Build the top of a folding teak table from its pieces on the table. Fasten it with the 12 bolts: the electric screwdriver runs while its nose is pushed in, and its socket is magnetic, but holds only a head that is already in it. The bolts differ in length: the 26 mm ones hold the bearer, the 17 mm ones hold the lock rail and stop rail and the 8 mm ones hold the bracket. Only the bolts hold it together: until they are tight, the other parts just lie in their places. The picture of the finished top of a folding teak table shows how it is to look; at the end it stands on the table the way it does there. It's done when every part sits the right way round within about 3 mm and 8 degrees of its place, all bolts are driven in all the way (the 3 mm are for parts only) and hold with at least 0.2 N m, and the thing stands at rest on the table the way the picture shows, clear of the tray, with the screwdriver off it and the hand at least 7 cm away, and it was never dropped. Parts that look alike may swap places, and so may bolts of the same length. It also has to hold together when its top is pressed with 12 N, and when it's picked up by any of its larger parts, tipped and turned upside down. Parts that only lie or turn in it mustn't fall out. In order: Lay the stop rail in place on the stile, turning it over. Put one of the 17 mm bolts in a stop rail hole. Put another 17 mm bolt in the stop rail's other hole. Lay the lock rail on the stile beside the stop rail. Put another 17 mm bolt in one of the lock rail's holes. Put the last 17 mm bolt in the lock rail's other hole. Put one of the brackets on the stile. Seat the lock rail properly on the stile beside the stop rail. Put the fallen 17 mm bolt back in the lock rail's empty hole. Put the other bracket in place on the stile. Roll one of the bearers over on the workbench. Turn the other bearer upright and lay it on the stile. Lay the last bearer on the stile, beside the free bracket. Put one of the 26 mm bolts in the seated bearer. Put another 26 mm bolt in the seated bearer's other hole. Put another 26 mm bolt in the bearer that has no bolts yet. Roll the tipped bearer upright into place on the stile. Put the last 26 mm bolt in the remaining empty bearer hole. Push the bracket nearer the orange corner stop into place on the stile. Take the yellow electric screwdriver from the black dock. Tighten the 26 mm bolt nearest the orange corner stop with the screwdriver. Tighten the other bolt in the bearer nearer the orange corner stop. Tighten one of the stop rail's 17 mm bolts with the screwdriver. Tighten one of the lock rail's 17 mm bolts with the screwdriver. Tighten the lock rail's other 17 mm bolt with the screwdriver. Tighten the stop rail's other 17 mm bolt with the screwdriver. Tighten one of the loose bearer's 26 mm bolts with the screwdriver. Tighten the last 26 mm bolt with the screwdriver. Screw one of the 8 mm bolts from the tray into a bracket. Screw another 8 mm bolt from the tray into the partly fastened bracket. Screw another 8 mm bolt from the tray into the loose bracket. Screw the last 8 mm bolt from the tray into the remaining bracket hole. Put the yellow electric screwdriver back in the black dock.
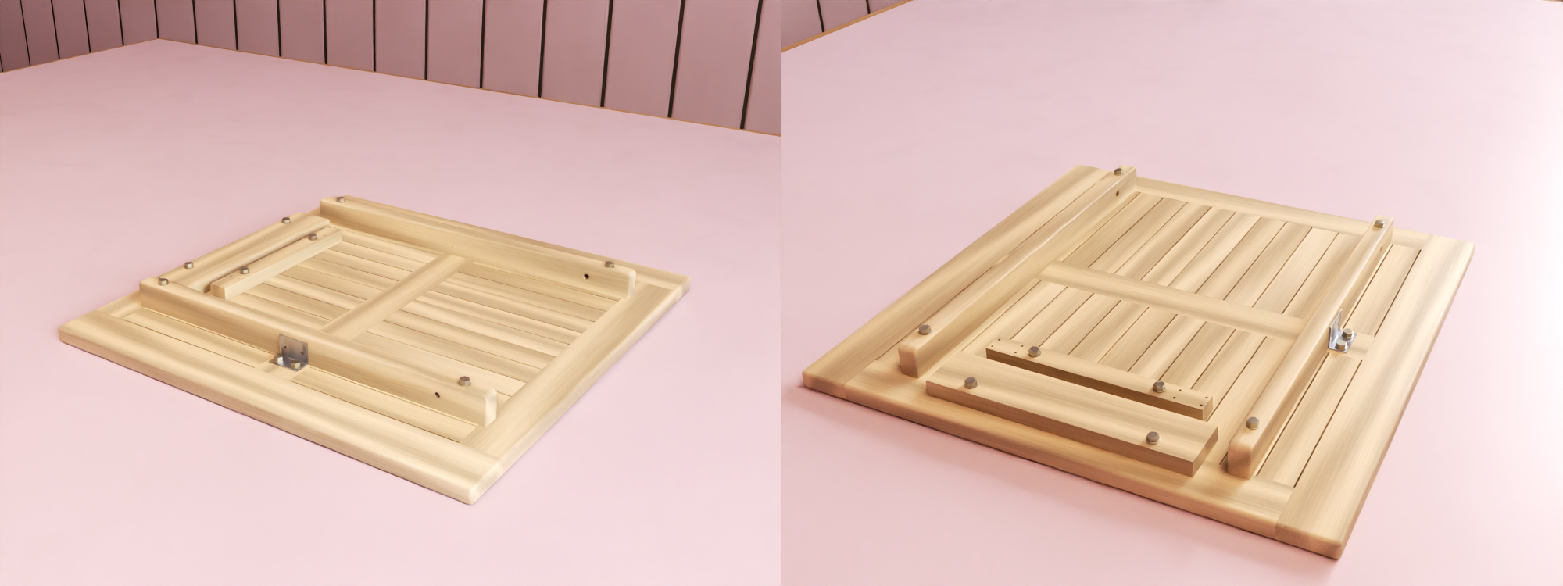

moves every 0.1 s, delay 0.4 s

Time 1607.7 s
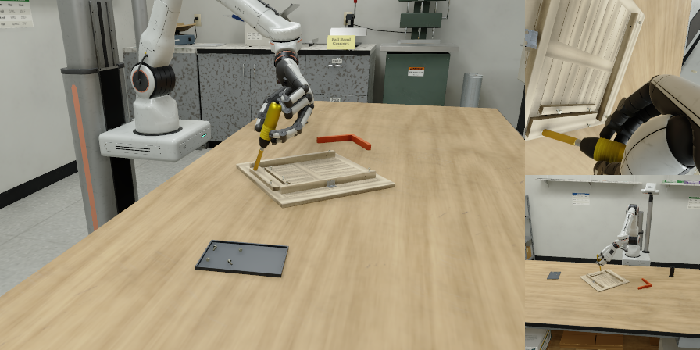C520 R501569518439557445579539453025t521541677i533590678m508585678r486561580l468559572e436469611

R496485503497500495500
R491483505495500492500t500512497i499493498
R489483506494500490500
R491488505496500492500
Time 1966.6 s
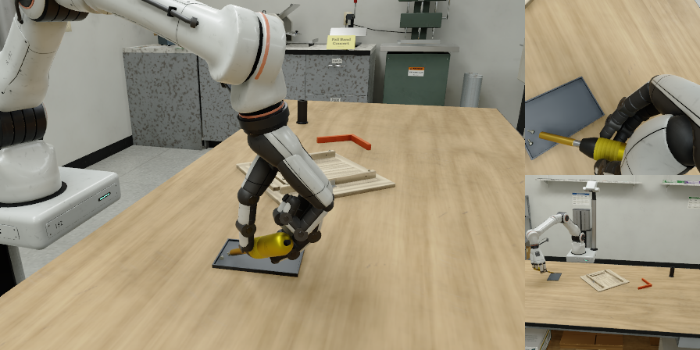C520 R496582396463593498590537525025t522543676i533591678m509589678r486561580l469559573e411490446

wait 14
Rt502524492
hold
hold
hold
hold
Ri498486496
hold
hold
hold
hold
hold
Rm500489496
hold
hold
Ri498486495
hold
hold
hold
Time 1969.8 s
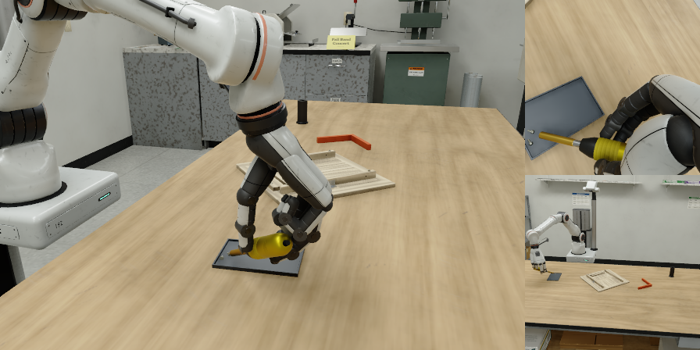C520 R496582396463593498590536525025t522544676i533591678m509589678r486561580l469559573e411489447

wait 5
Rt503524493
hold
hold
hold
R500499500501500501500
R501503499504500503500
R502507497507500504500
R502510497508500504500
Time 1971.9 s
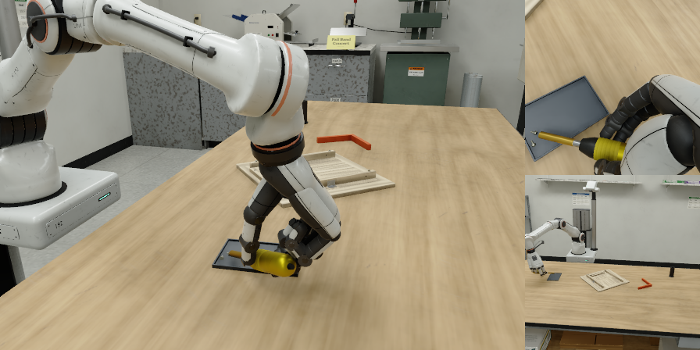C520 R496587395456589510587540530025t522543676i533590678m509589678r486561580l469559573e418502439

hold
R499498500
hold
hold
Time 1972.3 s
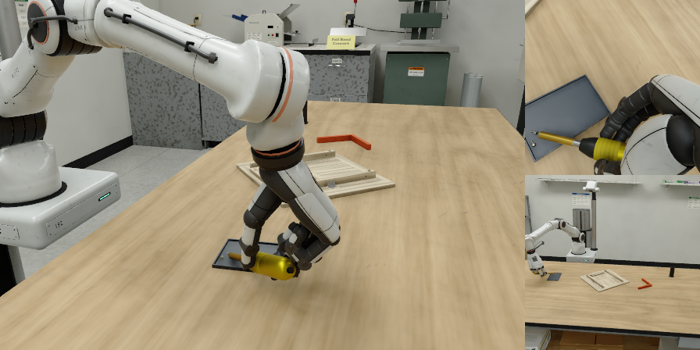C520 R496589396456589510587540530025t522543676i533590678m509589678r486561580l469559573e418503439

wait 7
R499498501t502524492i499488496m499488494
R499498502
R499498503i498488497m499488495
R498499504
R498499504
R499498503
R499498503
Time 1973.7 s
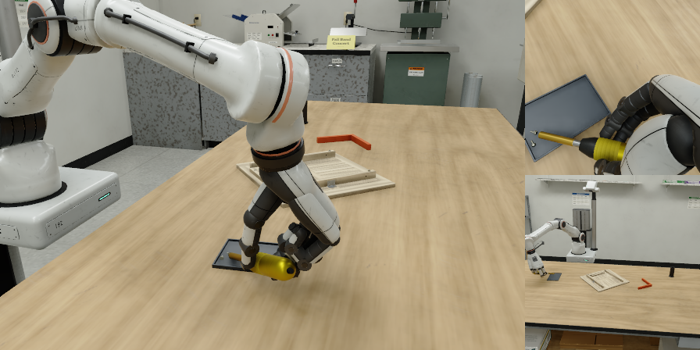C520 R496589396456589510587540530025t522543676i534590678m509589678r486561580l469559573e418502439

R498498503
R497497504
R496495505498500498500
R496494506496500497500
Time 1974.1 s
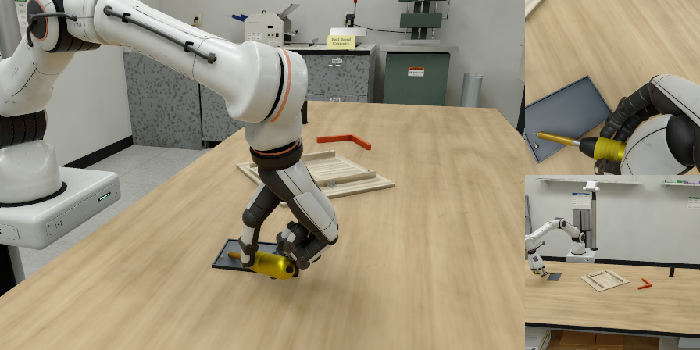C520 R496589397456589510587540531025t522544676i533591678m509590678r486561580l469559573e418501439

R496492507495500497500
R496493507495500497500
R495493507495500497500
R495493506496500498500
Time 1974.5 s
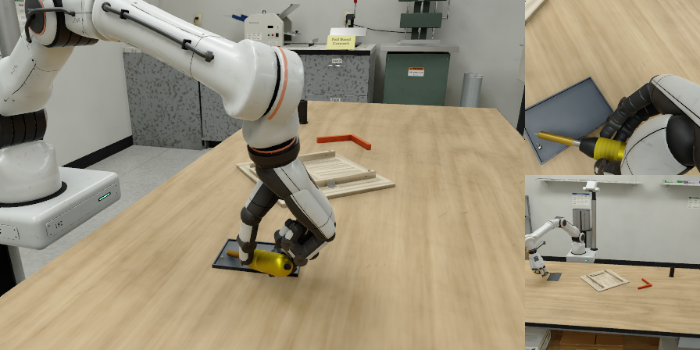C520 R495588398456589509587539530025t522544676i533591678m509590678r486561580l469559573e416498441

R496494505497502498500
R496496503498503499500
R494497501499504500500
R494498500500505500500
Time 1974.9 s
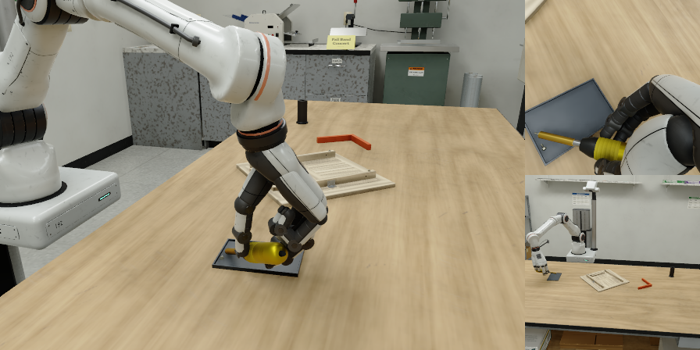C520 R494586401460592503589538527025t522544676i533591678m509590678r486561580l469559573e411490446

R494498499500506500500
R495498499500506500500
R495498499500506500500
R495498499500505500500
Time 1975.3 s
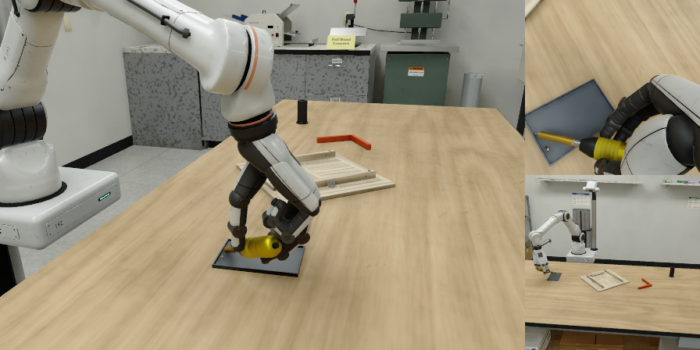C520 R492585402462592501590537522025t522544676i533591678m509590678r486561580l469559573e408486449

R494498499500505499500
R494498500500506499500
R494498499499506500500
R495499500499505501500
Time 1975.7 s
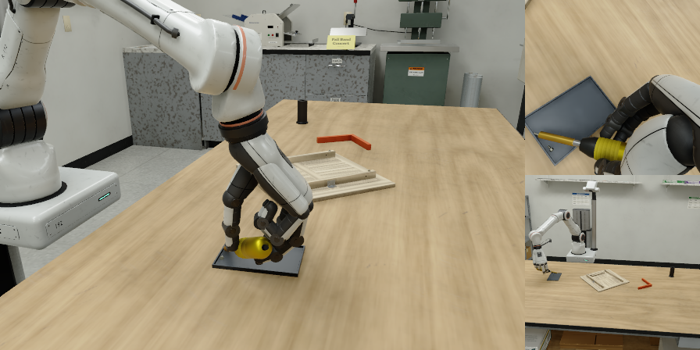C520 R490585402462592505592537514025t522544676i533591678m509590678r486561580l469559573e406484450

R497498500
hold
hold
hold
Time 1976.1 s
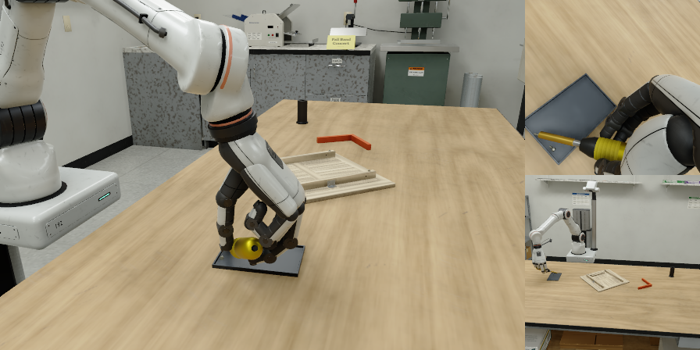C520 R488585401463593508593537506025t522544676i533591678m509590678r486561580l469559573e404482451

hold
hold
hold
hold
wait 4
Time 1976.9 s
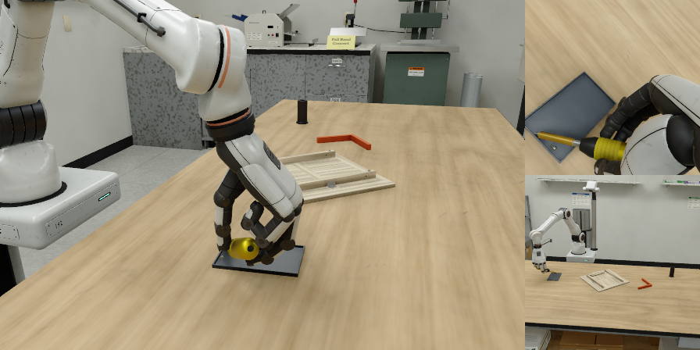C520 R487585401462592509593537504025t522544676i533591678m509590678r486561580l469559573e403481451

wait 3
R500499501
R500499503
R501499506
R501498509
R501498510
R501498510
R501499509
R501498506
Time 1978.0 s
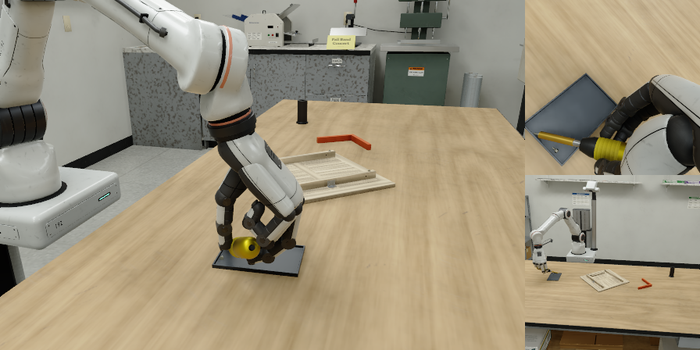C520 R487585403462592509593537504025t522544676i533591678m509590678r486561580l469559573e404481452

R500498504
hold
R499498502
R498498501
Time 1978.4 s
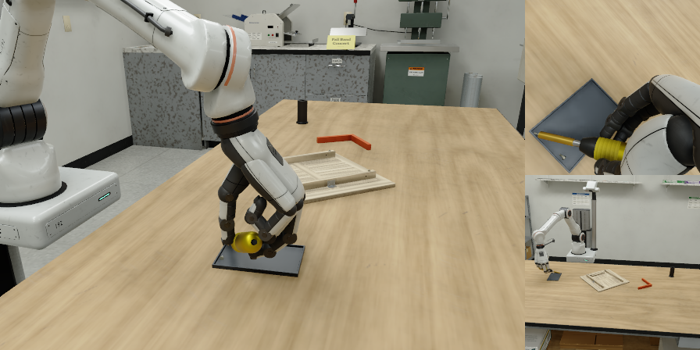C520 R488585407462592509593537504025t522544676i533591678m509590678r486561580l469559573e403480454

hold
hold
hold
hold
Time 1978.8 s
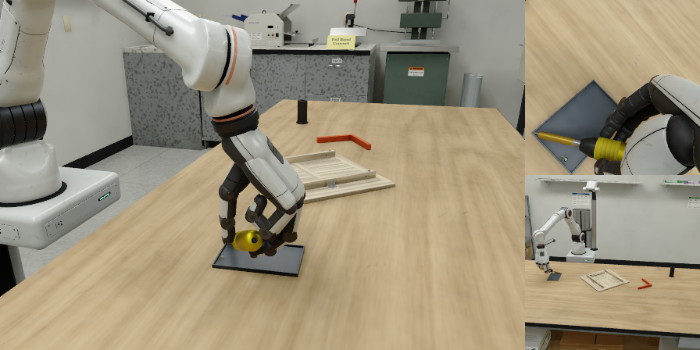C520 R488585408462592508593537504025t522544676i533591678m509590678r486561580l469559573e403480454

hold
hold
hold
hold
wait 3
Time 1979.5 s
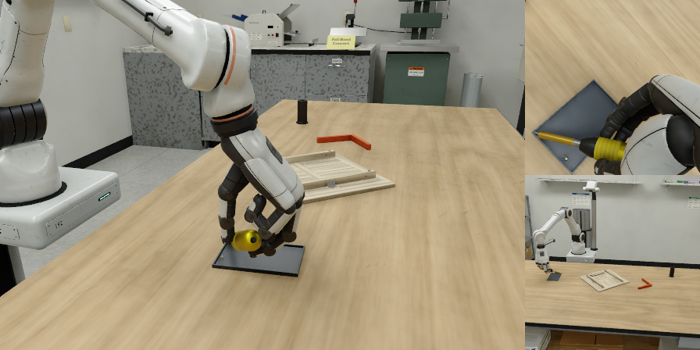C520 R488585408463592509593537503025t522544676i533591678m509590678r486561580l469559573e403479454

hold
hold
hold
hold
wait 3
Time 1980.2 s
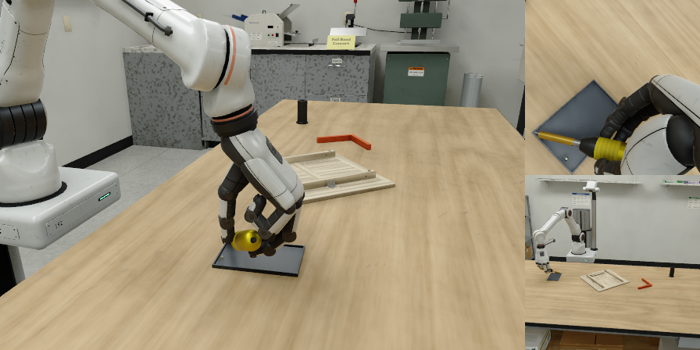C520 R488585408463592509593537503025t522544676i533591678m509590678r486561580l469559573e403479454

hold
hold
hold
hold
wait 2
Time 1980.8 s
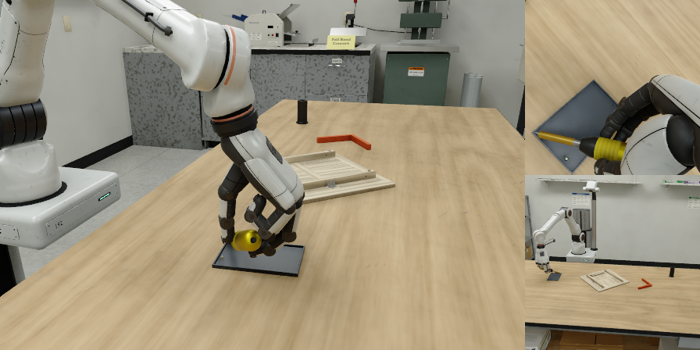C520 R488585408463592509593537503025t522544676i533591678m509590678r486561580l469559573e403479454

hold
hold
hold
hold
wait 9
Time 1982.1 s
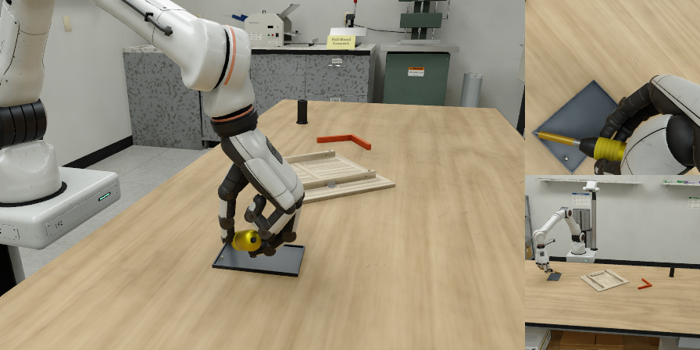C520 R488585408463592509593537503025t522544676i533591678m509590678r486561580l469559573e403479454

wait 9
R499499502
R499500504
R498501506
R498501506
R498502506
hold
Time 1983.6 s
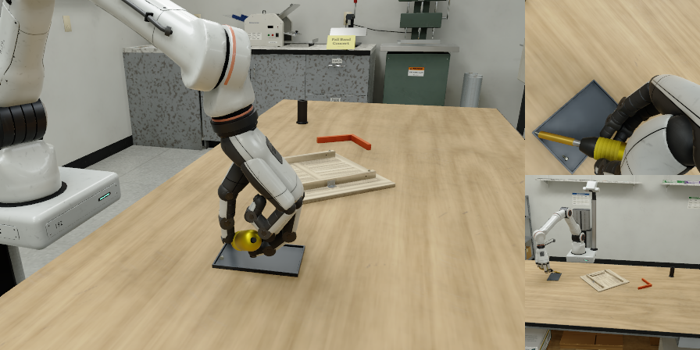C520 R488585408463592509593537503025t522544676i533591678m509590678r486561580l469559573e403479454

hold
R498501505501500500500
R497502505
R497502505
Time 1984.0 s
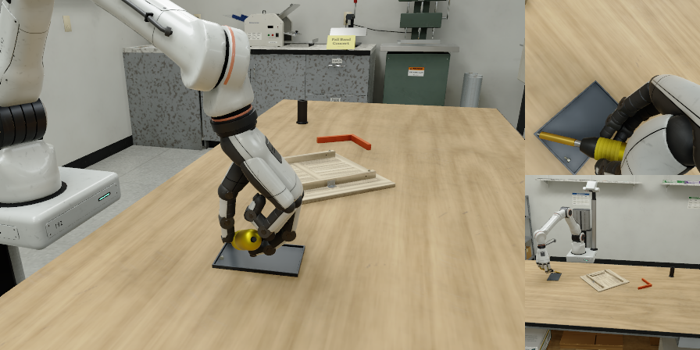C520 R488585409463593508593537503025t521544676i533591678m509590678r486561580l469559573e402479455

hold
R497502504501501501500
R496503503502502501500
R496504503502502501500t504524492
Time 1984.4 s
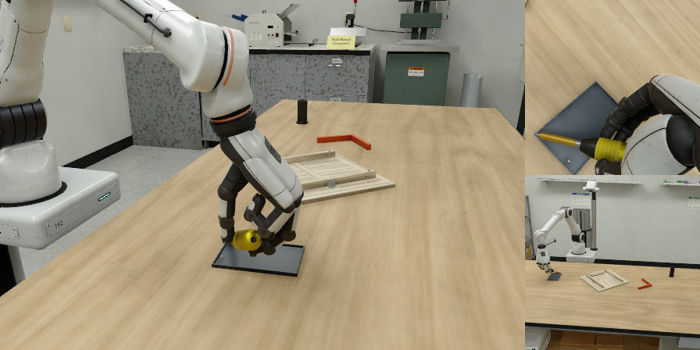C520 R488586409463593509593536503025t521544676i533591678m509590678r486561580l469559573e402479455

R496504503502502501500
R496504504502502501500
R496504503503502501500
R496504503503502501500
